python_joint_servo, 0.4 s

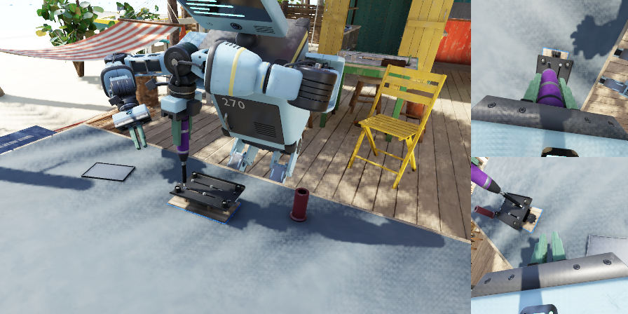R joints 96 76 -72 132 87 -41 -163, 455 -201 123, 37 64 -67, 64 -70 -31, 11. L joints 132 14 -85 89 101 -94 -14, 502 1 215, 1 -6 -100, -100 0 -1, 33. Torso joints 340. Base. Camera 1107 476 566, -78 -40 -47, -47 88 4
right.servo_j([1.673, 1.329, -1.255, 2.299, 1.515, -0.716, -2.845])
right.gripper.move(0.011)
left.servo_j([2.311, 0.239, -1.484, 1.549, 1.762, -1.645, -0.241])
left.gripper.move(0.033)
torso.move(0.340)
base.move(0.000, 0.000, 0.000)

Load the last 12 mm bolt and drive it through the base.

left.servo_j([2.303, 0.239, -1.487, 1.555, 1.755, -1.639, -0.235])
left.gripper.move(0.000)
